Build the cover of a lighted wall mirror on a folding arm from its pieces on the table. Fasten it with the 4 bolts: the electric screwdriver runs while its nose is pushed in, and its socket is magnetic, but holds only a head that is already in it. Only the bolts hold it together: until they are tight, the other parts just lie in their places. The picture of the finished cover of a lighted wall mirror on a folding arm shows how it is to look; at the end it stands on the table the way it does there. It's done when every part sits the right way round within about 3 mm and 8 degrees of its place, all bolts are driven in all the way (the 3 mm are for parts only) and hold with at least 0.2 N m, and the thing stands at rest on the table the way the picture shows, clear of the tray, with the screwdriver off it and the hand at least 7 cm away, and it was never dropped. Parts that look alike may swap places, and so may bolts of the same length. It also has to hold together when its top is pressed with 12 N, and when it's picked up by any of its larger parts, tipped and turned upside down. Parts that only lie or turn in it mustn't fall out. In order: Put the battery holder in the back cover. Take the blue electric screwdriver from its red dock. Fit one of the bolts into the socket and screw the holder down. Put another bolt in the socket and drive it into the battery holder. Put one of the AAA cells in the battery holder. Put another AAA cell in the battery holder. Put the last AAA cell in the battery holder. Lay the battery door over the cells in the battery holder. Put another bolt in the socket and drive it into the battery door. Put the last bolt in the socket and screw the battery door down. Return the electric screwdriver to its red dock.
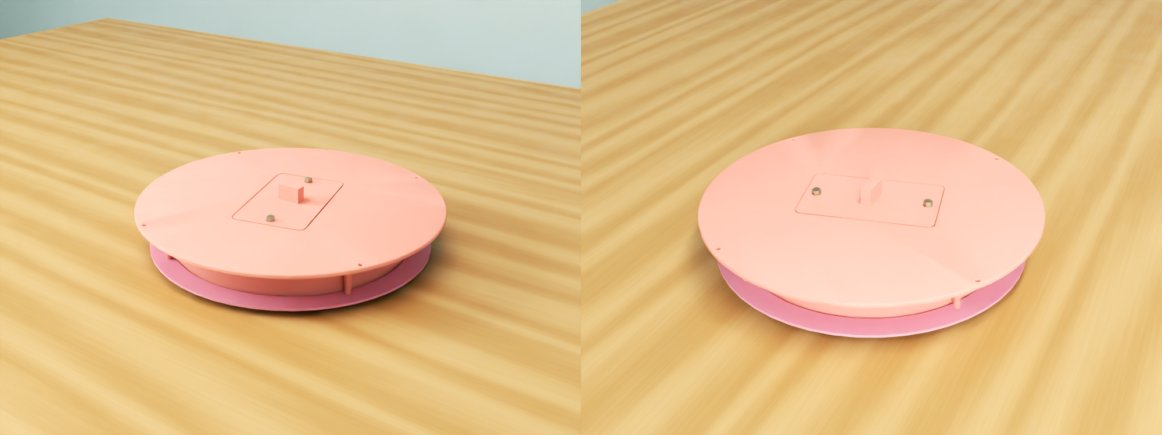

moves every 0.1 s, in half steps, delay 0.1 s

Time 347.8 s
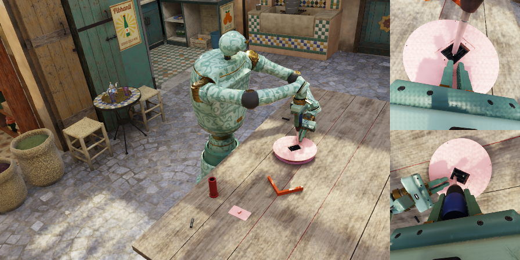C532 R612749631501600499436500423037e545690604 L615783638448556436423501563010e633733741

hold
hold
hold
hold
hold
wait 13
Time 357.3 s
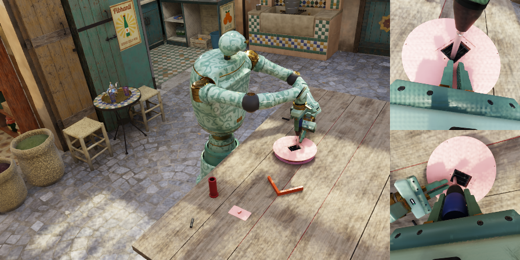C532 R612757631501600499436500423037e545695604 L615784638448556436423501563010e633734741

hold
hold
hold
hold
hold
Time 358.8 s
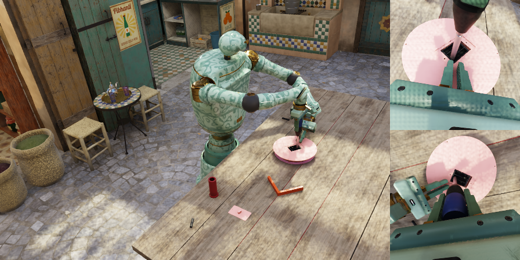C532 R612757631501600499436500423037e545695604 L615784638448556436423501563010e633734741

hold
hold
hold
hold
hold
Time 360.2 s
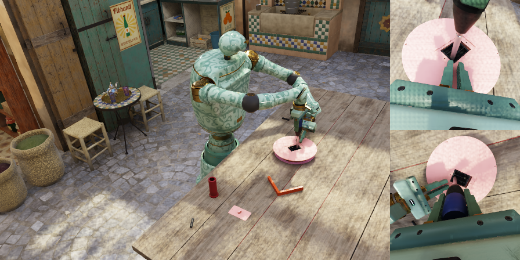C532 R612758631501600499436500423037e545695604 L615784638448556436423501563010e633734741

R500502500
R498500500 L500502500
R498498500
R500494500 L498502500
R500490500
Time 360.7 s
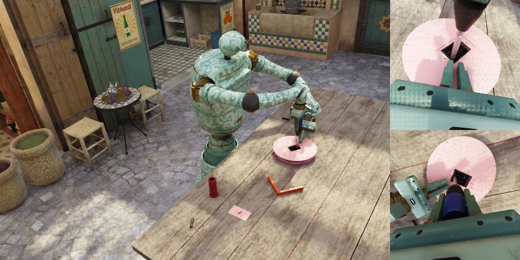C532 R612757631501600499436500423037e545695604 L616784638448556435423501563010e633734741

R498484500
R498476500
R498474500
R498476500
R498482502
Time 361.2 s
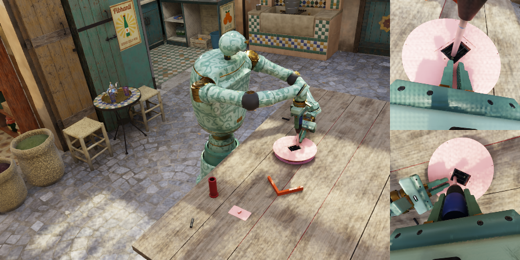C532 R612752631501600499436500423037e545692604 L615784638448556435423501563010e633734741

R498488500
hold
hold
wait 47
R498494502 L498500500
R498488502 L498494500
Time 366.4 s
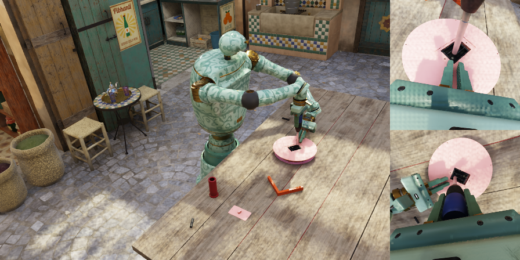C532 R612751631501600499436500423037e545691604 L615784638448556435423501563010e633734741

R496478499 L499486504502504498500
R491464496 L497474513502510498500
R483450489 L493470524505522495497
R474438483 L492470539509538492500
R461438471 L490474549510550488500
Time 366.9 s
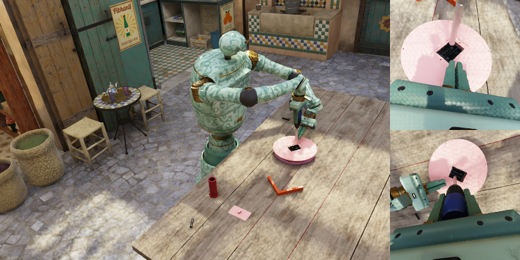C532 R609742629501600499436500423037e543686603 L615779642442559444431501572004e634731742

R449446460 L490480559509560486500
R436458450 L489486566509566484500
R424470442 L492494567508566480500
R420480439 L494498567506566478500
R419490437 L494500567504568479500
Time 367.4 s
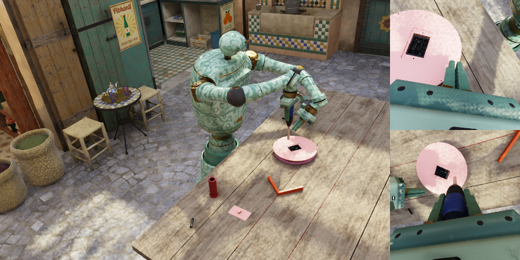C532 R593731617501600499436500423037e528678592 L613776658433572485480502598004e637723736

R421494437 L496500568502568479500
R421494437 L500502569498568480500
R420492439 L500504569496568480500
R418492440 L502502567494568481500
R418492440e414516481 L501502565492566483500
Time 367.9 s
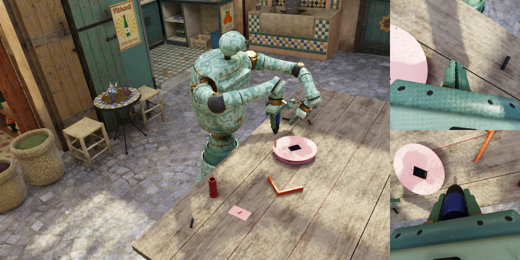C532 R572729600501600499436500423037e505679582 L613776676450584521541502591004e638718735

R418494440 L501502561490562484500
R418494440 L502502559489562486500
R416494440 L504498556487564488500
R414496440 L504498556483566489500
R418496440 L504500556481566490500
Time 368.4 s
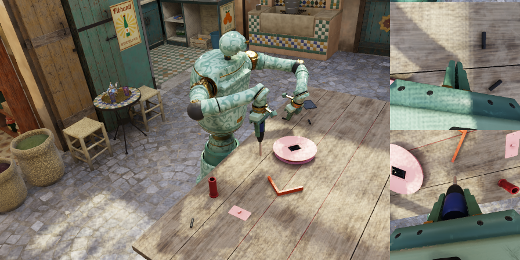C532 R550728583501600499436500423037e481683579 L613777692479593532585501552004e640716743

R424494440 L501502555482566494500
R429494445 L499502551483566495500
R442496457 L494506548481564498500e483524573
R461498469 L493516544482564500500
R478498482 L495528542482564502500
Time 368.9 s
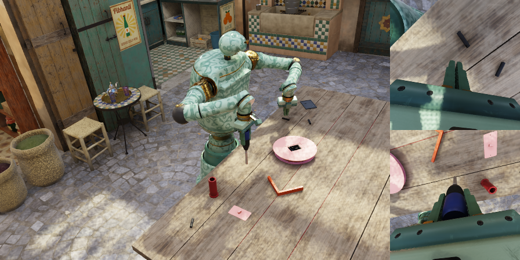C532 R532728569501600500436500423037e463688581 L613778705501598519600501493004e638720761

L496536538481564506500
L496536531483560508500
L498534527485550507500
L499528523489538506500
L497520515493526504500
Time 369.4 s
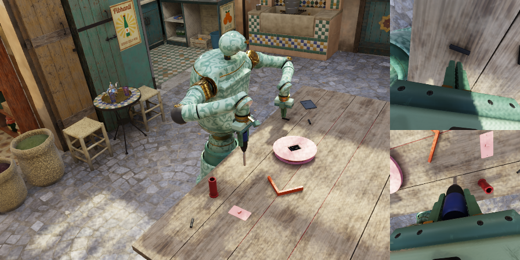C532 R531728568501600499436500423037e461688582 L612787714501600503582501443004e630723781

L497514507496514503500
L498508502
L500504500
hold
L498500502
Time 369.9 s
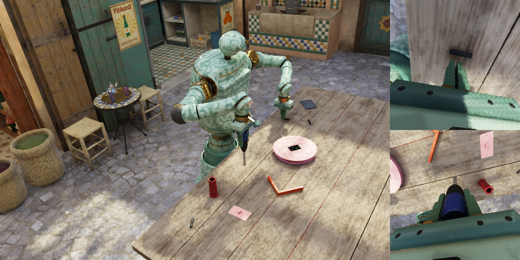C532 R531728568501600499436500423037e461688582 L612790715500600501576501435004e628723785

hold
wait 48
L502500502
L509502504
L518504508
L518506508500502500500
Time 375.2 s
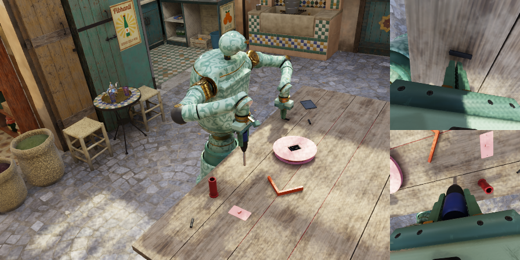C532 R531728568501600499436500423037e461688582 L613790716500600501576501436004e627723786

L511508506
L505510503
L502510502
L500508502
hold
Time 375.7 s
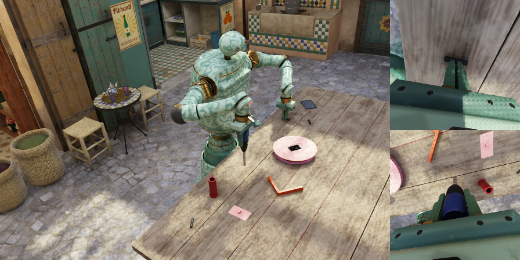C532 R531728568501600499436500423037e461688582 L616793717500600501576501435003e627722787

L505506505
L508506511
L511506512
L509506512
L509506514
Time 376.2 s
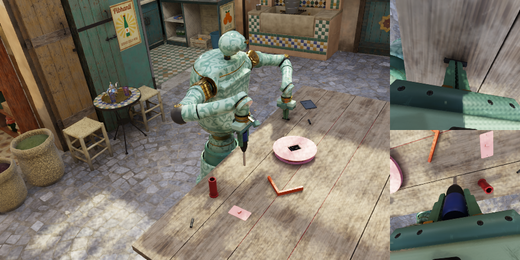C532 R530728568501600499436500423037e461688582 L617793718500600501576501435003e626721788

L512506516
L509506514500500500500
L507506513
L506506511
L504506507
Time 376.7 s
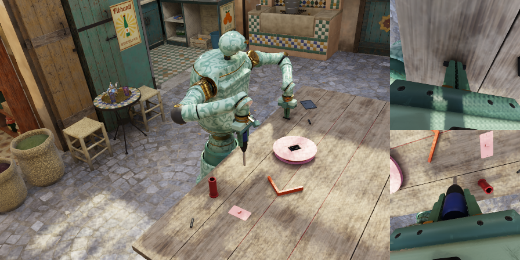C532 R530728568501600499436500423037e461688582 L620793721500600501576500435003e625718791

L501506506
hold
hold
hold
L498502502
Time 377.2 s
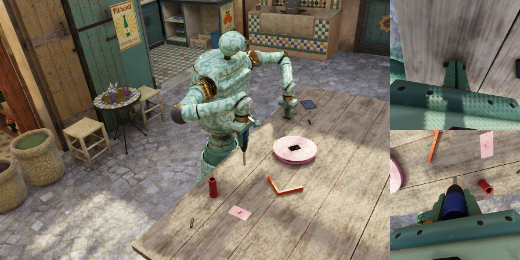C532 R530728568501600499436500423037e461688582 L620793722500600501576500435003e625718792

L498500500
L498496500
L498492500500500500540
L498488500493500506540
L496490501486500511540
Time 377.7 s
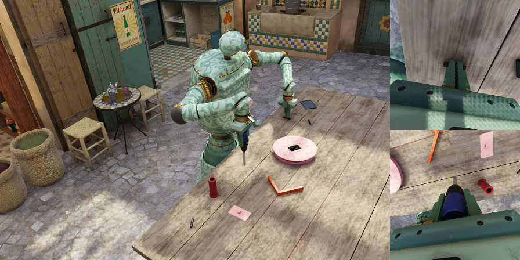C532 R531728568501600499436500423037e461688582 L620792722500600501576501435008e625717792

L488494501474500524519
L483496497462500535500
L489494496461500531500
L493494497468500525500
L496496499481500514500
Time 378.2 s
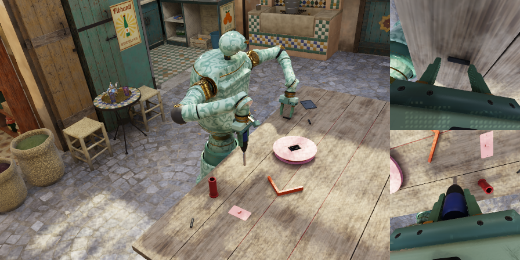C532 R531728568501600499436500423037e461688582 L617790722479595477575501434058e621708800

hold
hold
hold
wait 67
L500500502504500497500
L500502500511500492500
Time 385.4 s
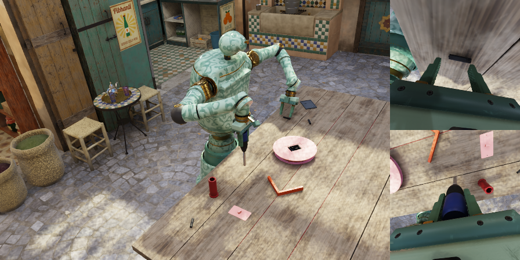C532 R531728568501600499436500423037e461688582 L617790721473591469575500434058e620706802

L500502500521500483500
L502504500532500475500
L504504499542498465500
L508504500548498457500
L508502498546498458500
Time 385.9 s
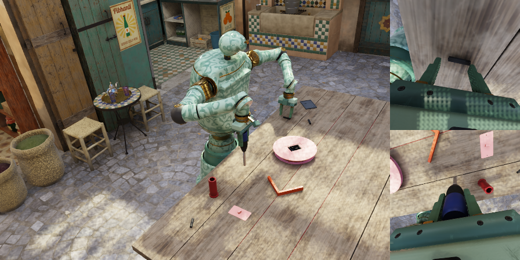C532 R531728568501600499436500423037e461688582 L617791721490599491576502435058e623714796

L505500497541500463500
L505500497531500473500
L504504499521500483500
L500508500511500492500
L498510500
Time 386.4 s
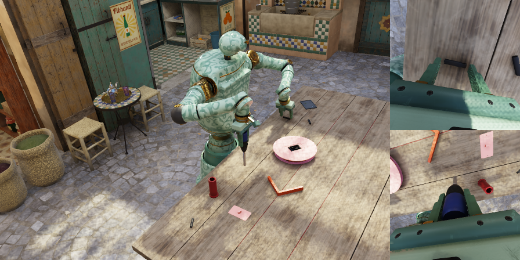C532 R531728567501600499436500423037e461688582 L619792721518596523577501436058e630728777

hold
L498504500
L500502500
hold
hold
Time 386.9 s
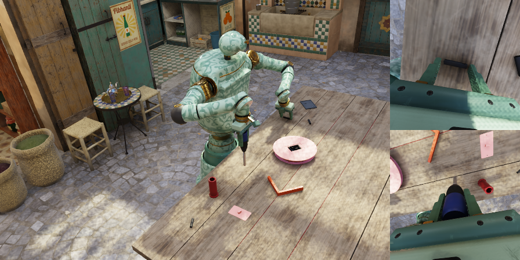C532 R531728568501600499436500423037e461688582 L619793720520595525577501436058e629729776

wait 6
L500500500500500500482
hold
hold
hold
hold
L498500500500500500490
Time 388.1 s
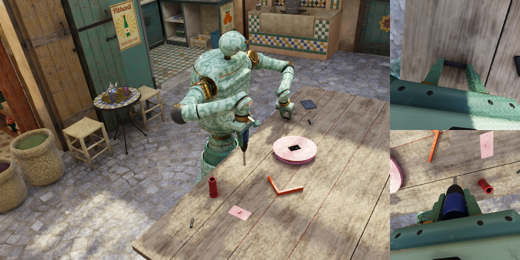C532 R531728568501600499436500423037e461688582 L619793720520595525577501436048e629729776

hold
hold
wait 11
L500494502
L500488500
L502476498500506500500
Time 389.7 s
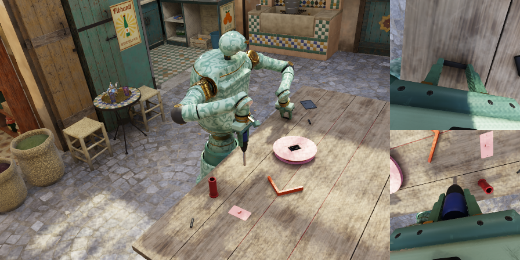C532 R531728568501600499436500423037e461688582 L619793720520595525577501436048e630729776

L502468491500514500500
L505458483498528502500
L508452472497540505500
L508450461497550507500
L509454455498558509500
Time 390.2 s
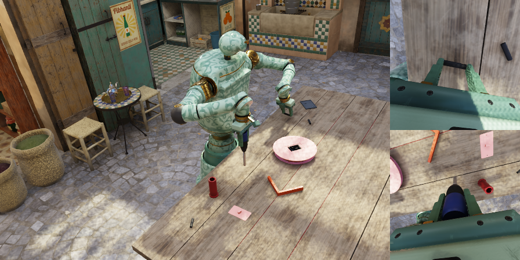C532 R531728568501600499436500423037e461688582 L620783716522596519562501422048e632725775

L513462446498562509500
L516472439498566511500
L517482435500568510500
L516492431500566510500
L514496432500564508500
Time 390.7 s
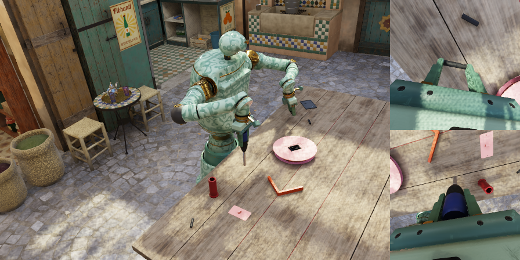C532 R531728568501600499436500423037e461688582 L624775701520598506508504400048e634725768

L515496434502564508500
L519496433504564507500
L520498430504566507500
L519500433505564505500
L519500435505562503500
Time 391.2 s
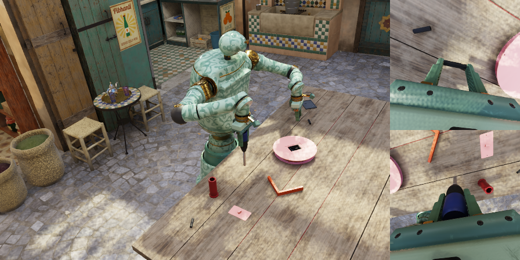C532 R531728568501600499436500423037e461688582 L628774682512599499449505414048e635730754

L517498433507564503500
L516494429507566503500
L515494436507560503500e486510432
L512496450506550501500
L509496465504536499500
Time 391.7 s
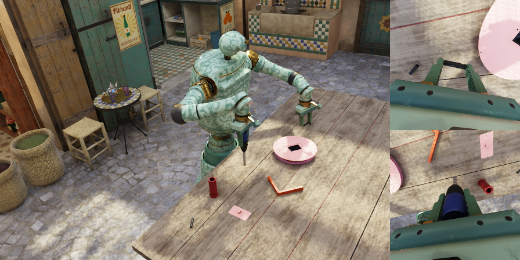C532 R531728567501600499436500423037e461688582 L633773664507600500409507458048e632733735

L506498478502524500500
L502500489
L502500498500504498500
hold
hold
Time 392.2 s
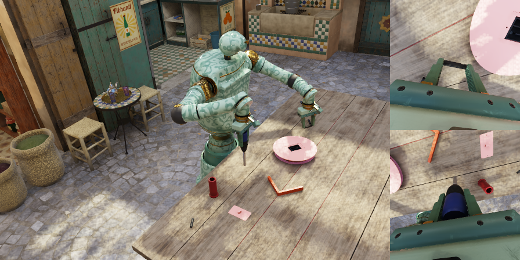C532 R531728567501600499436500423037e461688582 L634773658508600501403508477048e631733729

hold
hold
B500494500
B499484500
B499473501
B499463501
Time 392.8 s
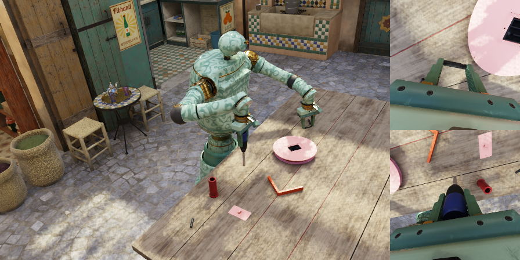C532 R529727566500600499436499423037e459688579 L633773657508600500403507477048e628733727

B498456501
B498453501
B498453501
B499456500
B499464500
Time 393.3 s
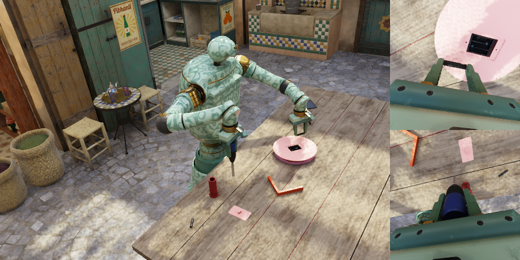C532 R513728548501600499437500423037e444688562 L617773639508600501403508477048e613733710

B499474500
B499486500
R501494506498500500500
hold
hold
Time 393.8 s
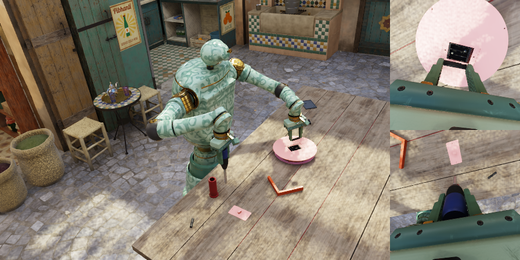C532 R505728539501600499437500423037e436688553 L609773631508600501403508477048e605733701

hold
hold
hold
hold
hold
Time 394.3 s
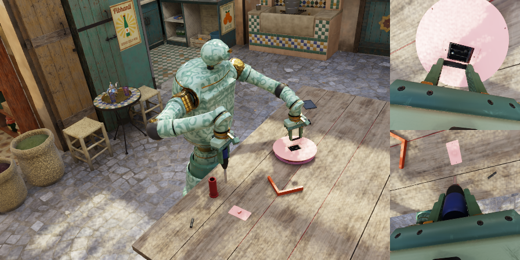C532 R506728539501600499437500423037e436688553 L609773631508600501403508477048e605733701

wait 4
L498500500
L497506496
L496514493
L496520491
L496524493500498500500
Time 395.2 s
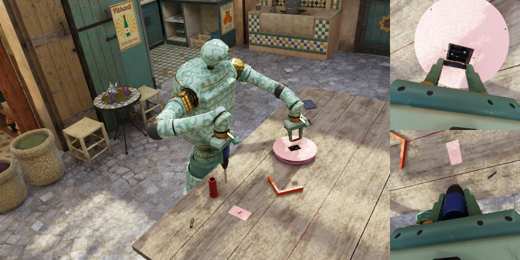C532 R506728540501600499437499423037e436688553 L609775630508600501403508477048e604734700

L497524496
L498518500
L500510500
L500504502
hold
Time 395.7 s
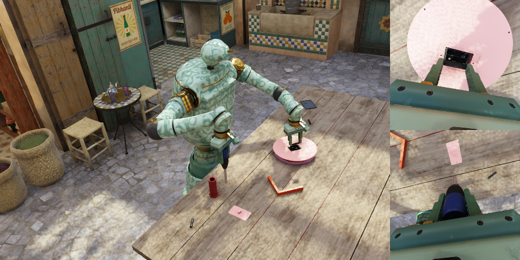C532 R506728540501600499437500423037e436688553 L608780629508600501403508476048e602737699

L500500502
hold
L500498500
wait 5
L498500500
L498504500
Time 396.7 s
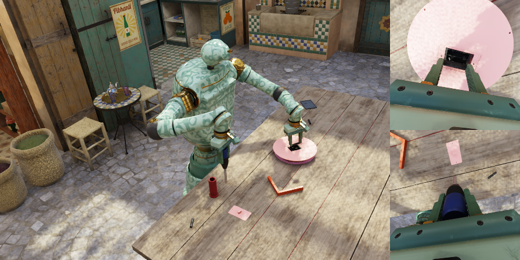C532 R506728540501600499437500423037e436688553 L609780629508600501403508476048e602738699

L500510500
L500512500
L500514500
L500512500
L498508500
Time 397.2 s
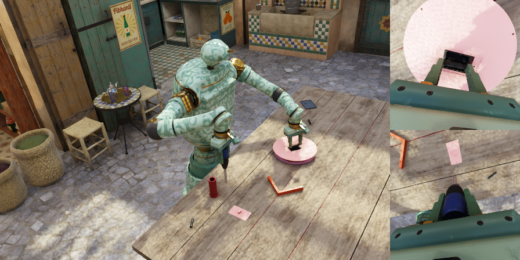C532 R506728540501600499437500423037e436688553 L609784628508600501403508476048e601739699

L498504500
L500502500
hold
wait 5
L498498500
L496498501
